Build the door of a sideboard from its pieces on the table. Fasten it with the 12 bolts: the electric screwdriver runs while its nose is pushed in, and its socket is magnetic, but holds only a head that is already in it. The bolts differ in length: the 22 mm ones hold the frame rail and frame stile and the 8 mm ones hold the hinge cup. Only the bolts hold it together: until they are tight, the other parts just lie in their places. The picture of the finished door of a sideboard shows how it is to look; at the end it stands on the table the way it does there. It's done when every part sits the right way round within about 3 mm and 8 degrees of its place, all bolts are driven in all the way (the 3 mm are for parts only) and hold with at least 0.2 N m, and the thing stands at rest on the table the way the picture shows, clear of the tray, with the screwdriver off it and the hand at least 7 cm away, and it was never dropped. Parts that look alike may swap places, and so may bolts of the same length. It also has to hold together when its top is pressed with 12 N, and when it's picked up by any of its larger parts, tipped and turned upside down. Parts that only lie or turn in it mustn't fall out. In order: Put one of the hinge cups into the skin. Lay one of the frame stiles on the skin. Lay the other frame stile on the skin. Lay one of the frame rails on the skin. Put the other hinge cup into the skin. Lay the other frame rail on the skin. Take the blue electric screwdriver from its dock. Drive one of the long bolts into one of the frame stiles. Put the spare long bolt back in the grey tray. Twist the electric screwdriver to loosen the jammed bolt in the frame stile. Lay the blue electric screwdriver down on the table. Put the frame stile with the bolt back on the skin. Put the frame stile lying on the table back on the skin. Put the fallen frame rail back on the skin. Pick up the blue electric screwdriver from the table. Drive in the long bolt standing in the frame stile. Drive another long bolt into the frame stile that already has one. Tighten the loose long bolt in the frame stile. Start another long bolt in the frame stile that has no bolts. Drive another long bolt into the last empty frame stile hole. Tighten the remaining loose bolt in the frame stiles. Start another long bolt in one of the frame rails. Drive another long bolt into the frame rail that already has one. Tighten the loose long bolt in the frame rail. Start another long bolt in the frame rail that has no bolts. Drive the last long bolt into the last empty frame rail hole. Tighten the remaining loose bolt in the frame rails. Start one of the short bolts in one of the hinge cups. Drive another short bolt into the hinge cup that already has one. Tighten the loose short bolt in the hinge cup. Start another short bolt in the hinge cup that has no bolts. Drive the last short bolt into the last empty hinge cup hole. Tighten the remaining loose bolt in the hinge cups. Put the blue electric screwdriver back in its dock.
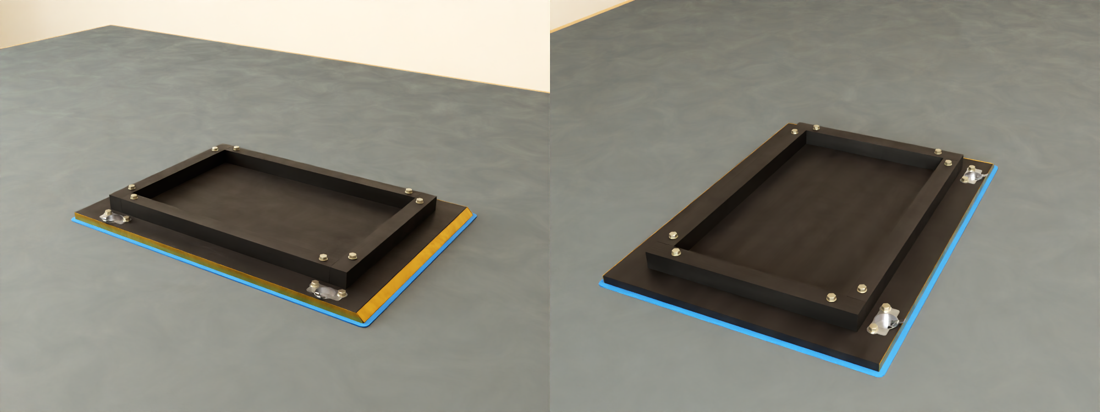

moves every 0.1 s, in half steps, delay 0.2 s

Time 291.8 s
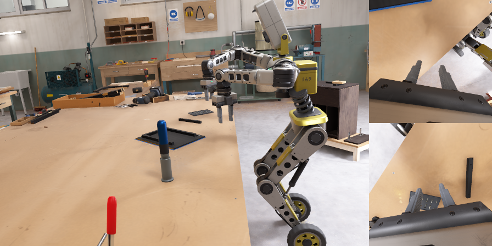C515 R535597760500600500436500423042e589530806 L543597622501600500592499540045e597544574

hold
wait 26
R499500498500500500503
R492502494
R484506485
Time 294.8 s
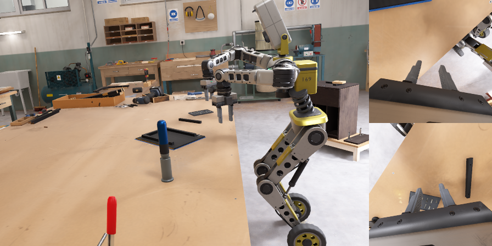C515 R535597760500600500436500423042e589530806 L543597622501600500592499540045e597544574

R471512470
R456520456
R447524445500502500500
R442526439
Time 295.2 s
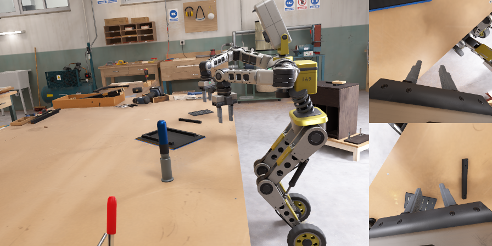C515 R530599755500600500436500423045e586531803 L543597622501600500592499540045e597544574

R439526436
R438526437500502500500e452520420
R443524443
R451520453
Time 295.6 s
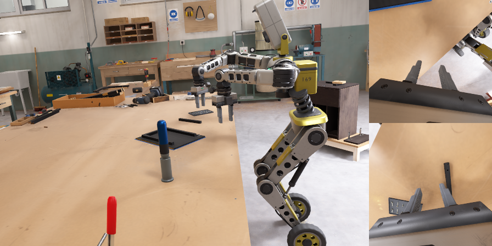C515 R518604742500600500435500424045e574535789 L543597622501600500592499540045e597544574

R467514468
R481506482
R492500491500500503500
hold
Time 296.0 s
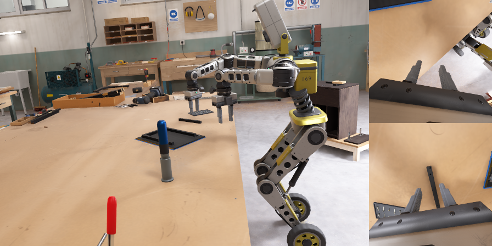C515 R509608733501600500434500424045e567540774 L543597622501600500592499540045e597543574

hold
hold
hold
hold
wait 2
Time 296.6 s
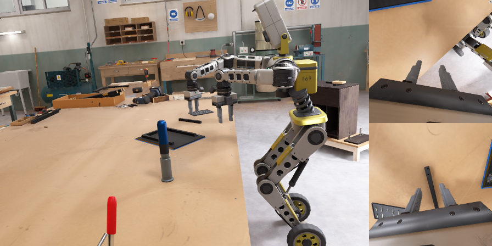C515 R509608732500600500434500424045e567540773 L543597622501600500592499540045e597543574

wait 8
R498502501
R494508505
R486518512
R476532521
R470542529
R473546526
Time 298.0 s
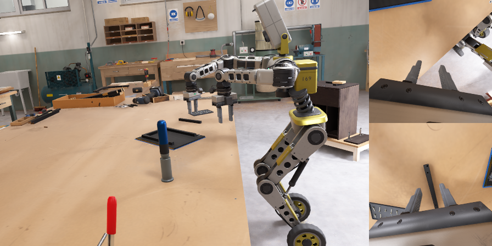C515 R506610734500600500434500424045e567542773 L543597622501600500592499540045e597543574

R479542518
R488536508
R497530503
R500520500
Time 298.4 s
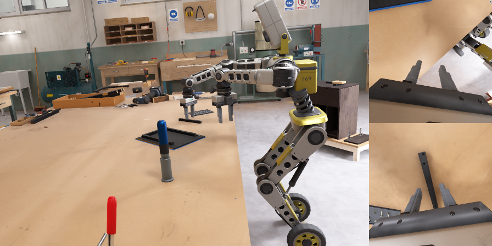C515 R501620739500600500434500424045e566549769 L543597622501600500592499540045e597543574

R500512500
R500506500
hold
hold
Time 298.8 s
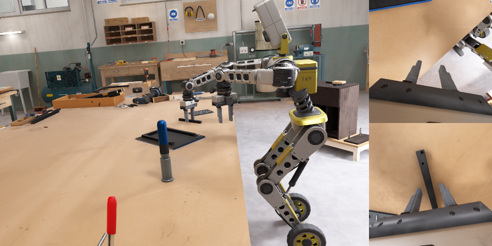C515 R501624739500600500435500424045e565552768 L543597622501600500592499540045e597543574

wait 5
R500500500500500500460
R500500500500500500460
R500500500500500500460
hold
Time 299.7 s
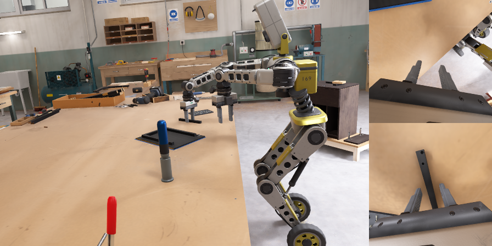C515 R501624739500600500434500424041e565552768 L543597622501600500592499540045e597543574

hold
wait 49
R500492500 L498500507502498496500
R500482500 L494498521505494490500
R499464498 L489496542510486481500
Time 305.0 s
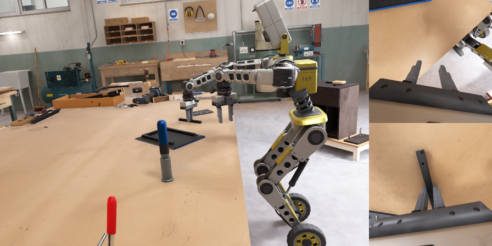C515 R501624739500600500434500424014e565552768 L543597622501600500592499540045e597543574

R499448498e500466500 L483492560515478471500
R502440499503492497500 L479490576521472463500e429482543
R506440500508480493500e499466487 L474490589528468459500
R513456497515462490500 L471490594533466458500
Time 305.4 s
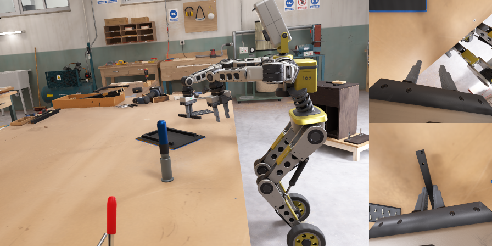C515 R501615739500600500435500424014e566548769 L540595632517598510584480550045e588538579

R513464497521448490500 L468482597534466460500
R516484497525438489500 L469486598537466463500
R515484495526432491500 L467482600539466466500
R513486494529430494500e501476480 L465482600542466469500
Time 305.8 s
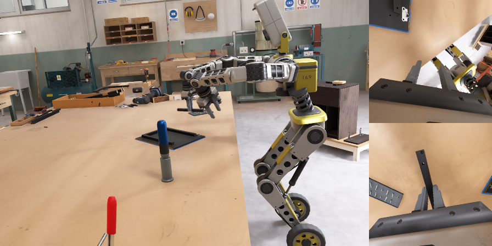C515 R504606738504599513461513409014e565542765 L534593652540583538559445559045e573538589

R510486496530430498500 L462484599545466469500
R507486496531430502500 L459484599547464472500
R506484495529432506500 L459482599547464475500
R506484492528432510500e513460512 L456480599548466479500
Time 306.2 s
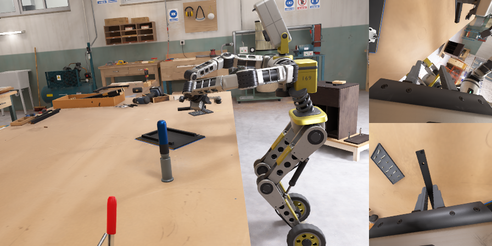C515 R506603737495594534511534407014e565538761 L526590673543556571529417548045e565545598

R505484490526432512500 L455478597549466484500e485550526
R505484488524432516500 L456480586546466486500
R505484485521430519500 L459480575541470489500
R504486483518430521500 L471486555532478494500
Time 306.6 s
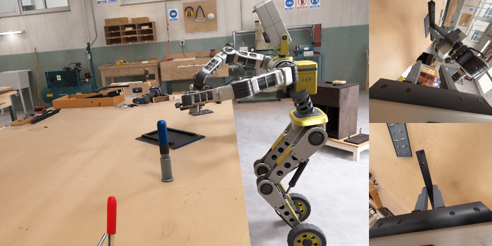C515 R507600736467584543549554432014e568530764 L516585694528521594506402520045e561557604

R504484480515432524500e522464534 L480490535521486497500
R504482478512432526500 L490494516510492499500
R507482475509430529500
R507484475506430529500e523514578
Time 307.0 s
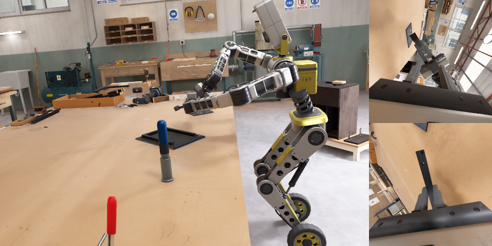C515 R508597732438572531564569466014e572522771 L511583704516501599500400501045e559565609

R510482472502430530500
R512482471496430530500e534554603
R514480470494430529500
R517478467489428530500
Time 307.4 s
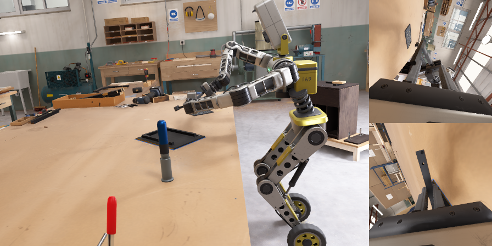C515 R510593726416554491553584505014e577523785 L511582705514500599500400500045e559565609

R518478471485428529500
R519484476484436524500
R518486481484446519500
R517488483486454515500
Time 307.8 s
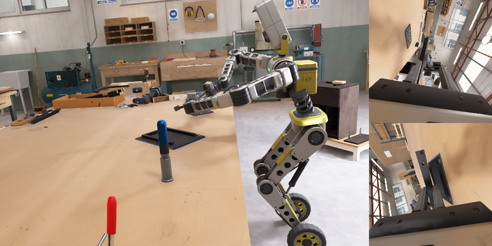C515 R514588720424534445528594518014e586536805 L511582705514500599500400500045e559565609

R515488487486456512500
R515490490485458510500e531616505
R516490491485458510500
R519486486482456510500
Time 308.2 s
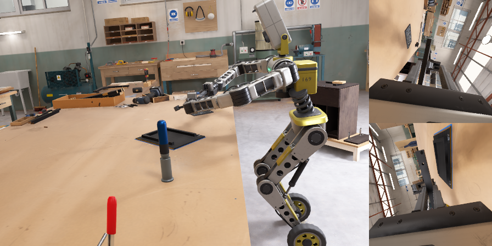C515 R518586716445520419513598516014e594557813 L511582705514500599500400500045e559565609

R521486484479452510500
R521486487480454507500
R518488493485466505500
R512492495491480502500
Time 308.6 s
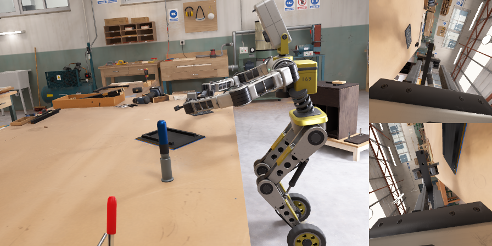C515 R522584714473506404502600505014e596575809 L510582705514500599500400500045e559565609

hold
hold
R500500500500498500500
hold
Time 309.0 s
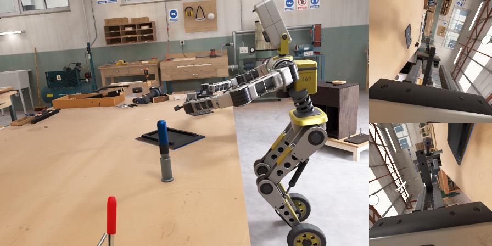C515 R524582713486500401500600500014e593579805 L510582705514500599500400500045e559565609

hold
hold
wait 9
L503500503
L504500510
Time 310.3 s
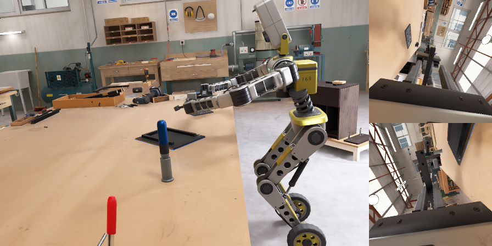C515 R524582713487500401500600500014e593579805 L511582705514500599500400500045e559565609

L506500519
L508500530
L507500536
L507502536
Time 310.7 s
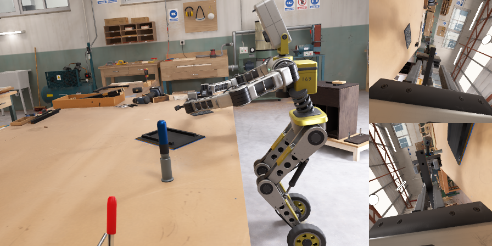C515 R524582713487500401500600500014e593579805 L511582708514500599500400500045e559565609

L508502530
L504502523
L503500516
L501500510
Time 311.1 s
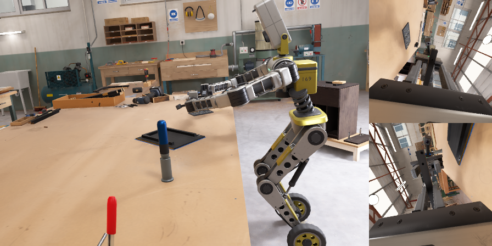C515 R524582713487500401500600500014e593579805 L513582715514500599500400500045e557566613

hold
hold
L500500500500500500460
L500500500500500500460
L500500500500500500460
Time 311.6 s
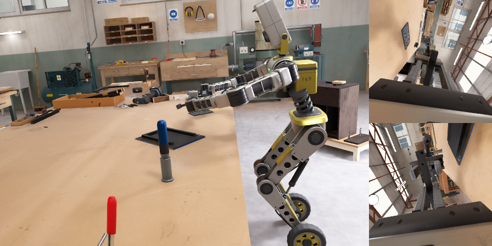C515 R524582713487500401500600500014e593579805 L513582717514500599500400500045e557567614

L500500500500500500485
hold
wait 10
R500500500500500500531
hold
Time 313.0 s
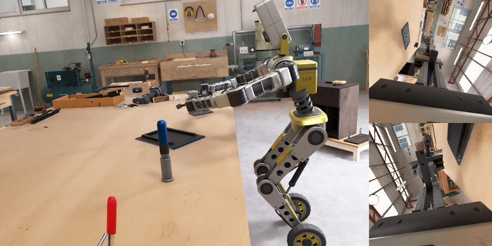C515 R524582713487500401500600500014e593579805 L513582717514500599500400500014e557567614

hold
hold
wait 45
R501498504
R503498516
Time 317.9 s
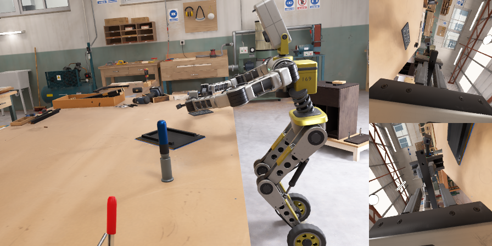C515 R524582713487500401500600500045e593579805 L513583717514500599500400500014e557567614

R506498534501500502500
R512502553506500500500e525480532
R522506571517500504500 L499502496497498500500
R532512583531498508500 L495504488493496501500
